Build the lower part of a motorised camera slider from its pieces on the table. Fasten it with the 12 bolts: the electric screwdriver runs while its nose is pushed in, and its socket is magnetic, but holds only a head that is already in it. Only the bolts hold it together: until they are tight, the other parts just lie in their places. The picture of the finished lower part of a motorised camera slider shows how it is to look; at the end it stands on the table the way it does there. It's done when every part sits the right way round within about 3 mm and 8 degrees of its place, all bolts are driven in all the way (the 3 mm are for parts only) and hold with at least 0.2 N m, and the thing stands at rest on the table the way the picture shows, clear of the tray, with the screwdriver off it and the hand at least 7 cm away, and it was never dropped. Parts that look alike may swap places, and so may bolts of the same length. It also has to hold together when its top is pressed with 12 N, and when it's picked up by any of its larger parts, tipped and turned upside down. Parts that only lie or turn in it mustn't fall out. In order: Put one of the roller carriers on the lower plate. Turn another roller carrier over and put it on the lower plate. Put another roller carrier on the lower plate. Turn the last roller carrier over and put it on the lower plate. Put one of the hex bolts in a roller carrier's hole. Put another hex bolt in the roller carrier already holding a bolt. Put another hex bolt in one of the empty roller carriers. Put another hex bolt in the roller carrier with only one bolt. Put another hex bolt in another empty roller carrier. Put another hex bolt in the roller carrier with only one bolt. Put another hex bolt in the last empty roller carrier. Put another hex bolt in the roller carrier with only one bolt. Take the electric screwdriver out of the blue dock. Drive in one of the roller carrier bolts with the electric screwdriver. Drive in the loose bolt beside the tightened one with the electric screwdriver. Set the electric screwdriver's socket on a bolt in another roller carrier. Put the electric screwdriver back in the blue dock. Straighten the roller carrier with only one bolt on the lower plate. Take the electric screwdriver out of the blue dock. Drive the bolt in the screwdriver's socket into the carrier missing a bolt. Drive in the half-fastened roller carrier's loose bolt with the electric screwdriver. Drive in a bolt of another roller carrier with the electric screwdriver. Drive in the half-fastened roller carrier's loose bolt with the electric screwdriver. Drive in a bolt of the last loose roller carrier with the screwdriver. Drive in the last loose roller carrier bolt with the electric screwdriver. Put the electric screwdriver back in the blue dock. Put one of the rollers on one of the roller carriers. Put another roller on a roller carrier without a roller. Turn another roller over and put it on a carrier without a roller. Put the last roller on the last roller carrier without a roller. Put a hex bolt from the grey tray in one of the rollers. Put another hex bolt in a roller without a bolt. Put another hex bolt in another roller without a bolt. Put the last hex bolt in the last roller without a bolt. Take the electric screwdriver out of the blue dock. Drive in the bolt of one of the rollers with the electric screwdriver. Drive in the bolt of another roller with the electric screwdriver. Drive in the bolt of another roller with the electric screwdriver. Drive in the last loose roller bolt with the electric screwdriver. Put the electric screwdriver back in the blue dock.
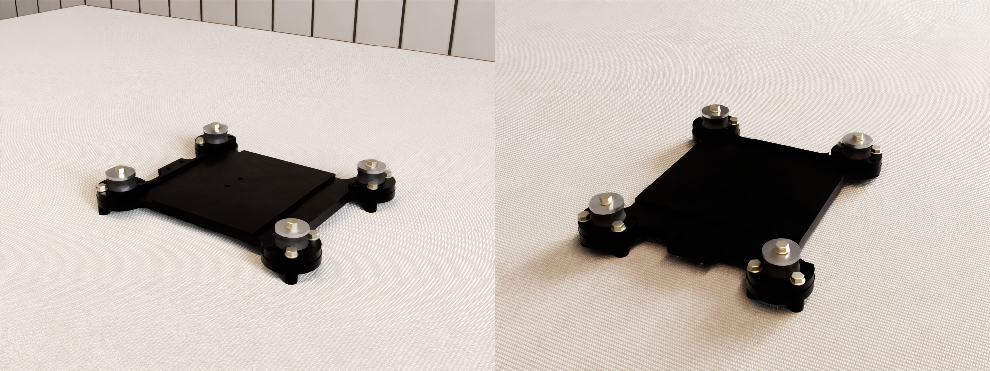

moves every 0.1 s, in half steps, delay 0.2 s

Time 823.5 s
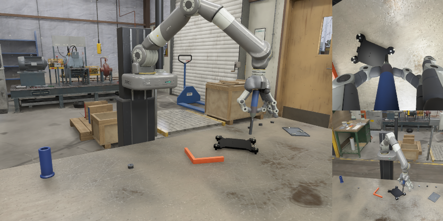C513 R606566533497600501599502512023t500474658i530603673m500520660r470595676e532441565

hold
hold
hold
hold
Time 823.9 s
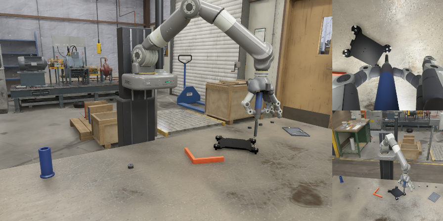C513 R609567532500600500597499522023t500474658i530603673m500520660r470595676e532443562

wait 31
R500498503
R499504511
R499510517
R500512513
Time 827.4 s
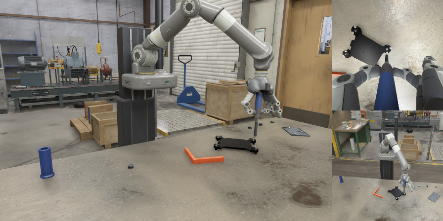C513 R609568533500600501598499522023t500474658i530603673m500520660r470595676e532443562

R500510506
hold
hold
hold
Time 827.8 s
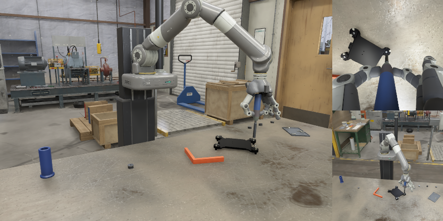C513 R609570535500600500598499522023t500474658i530603673m500520660r470595676e533444563

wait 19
R500500500
R500502500
R500504500
hold
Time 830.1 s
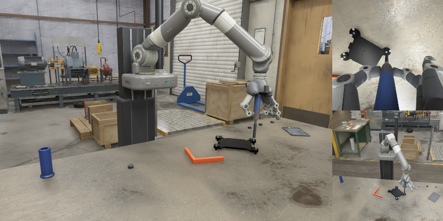C513 R609571535501600501598499522023t500474658i530603673m500520660r470595676e533444563

R499500498
hold
hold
hold
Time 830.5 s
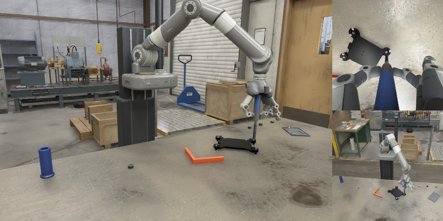C513 R609571534501600500598499522023t500474658i530603673m500520660r470595676e533444562

hold
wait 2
R499500498
hold
R500498497
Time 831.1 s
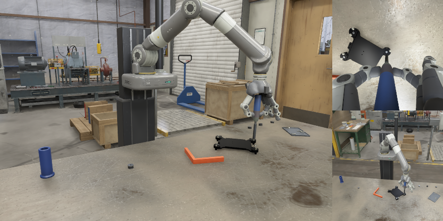C513 R609571534500600500598499522023t500474658i530603673m500520660r470595676e533444562

R500498497
hold
hold
hold
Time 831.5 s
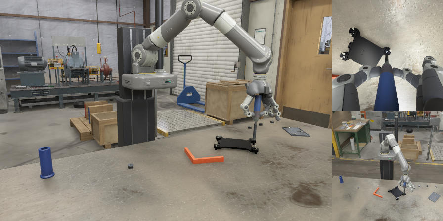C513 R609571534500600500598500522023t500474658i530603673m500520660r470595676e533444562

hold
hold
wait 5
R498500501
hold
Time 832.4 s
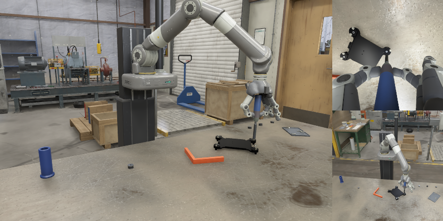C513 R609571534500600500598499522023t500474658i530603673m500520660r470595676e533444562

hold
hold
hold
hold
hold
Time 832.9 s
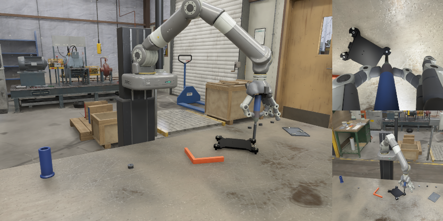C513 R609571534500600500598499522023t500474658i530603673m500520660r470595676e533444562

hold
hold
hold
hold
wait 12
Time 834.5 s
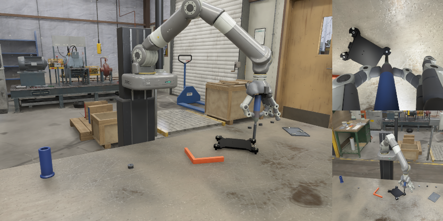C513 R609571534500600500598499522023t500474658i530603673m500520660r470595676e533444562

hold
R500504500
R502508499
R500508500
R500508500
R500508500
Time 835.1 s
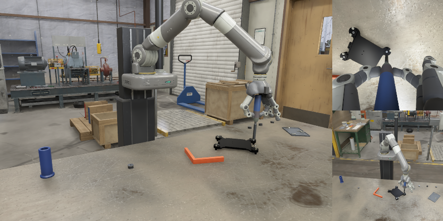C513 R609572534500600500598500522023t500474657i530603673m500520660r470595676e534445562

R500510500
hold
hold
R501510502
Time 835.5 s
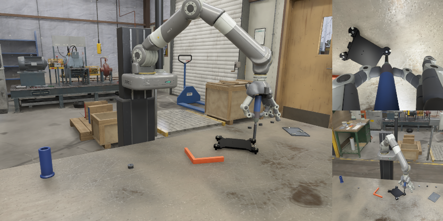C513 R609572534500600500598500522023t500474657i530603673m500519660r470595676e534445562

hold
R499510498
R497510500
hold
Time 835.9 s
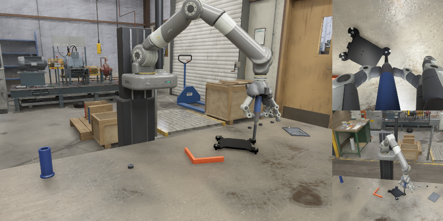C513 R609572534501600500598499522023t500474657i530603673m500520660r470595676e534445562

R499512498
hold
R497510500
hold
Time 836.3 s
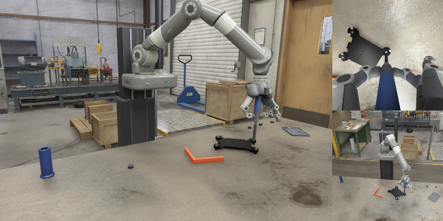C513 R609573534501600500598499522023t500474657i530603673m500520660r470595676e534445562

hold
hold
hold
hold
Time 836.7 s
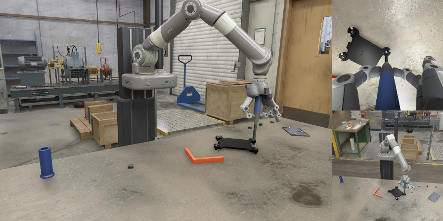C513 R609573534501600500598499522023t500474657i530603673m500520660r470595676e534445562

hold
R498508501
R498514501
R499518498
